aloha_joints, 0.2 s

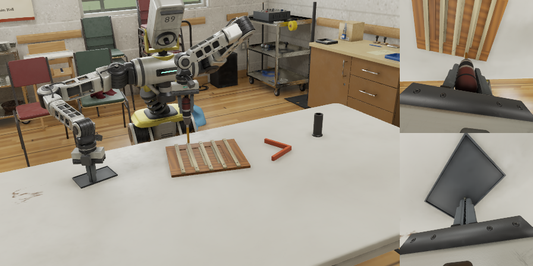R joints 62 80 -74 102 -98 79 -133, 384 -423 15, 0 0 -100, 42 91 0, 2. L joints 129 15 -107 120 -59 68 79, 285 7 179, 1 0 -100, -26 -97 0, 36. Torso joints 316. Base. Camera 1744 -518 734, -85 34 -39, 39 92 -5
[2.243, 0.254, -1.876, 2.098, -1.033, 1.181, 1.374, 0.33, 1.075, 1.395, -1.295, 1.785, -1.702, 1.382, -2.321, 0.02, 0.316, 0.000, 0.000, 0.000]

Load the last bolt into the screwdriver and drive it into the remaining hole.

[2.244, 0.254, -1.875, 2.098, -1.032, 1.182, 1.374, 0.00, 1.077, 1.398, -1.293, 1.789, -1.701, 1.385, -2.315, 0.00, 0.316, 0.000, 0.000, 0.000]
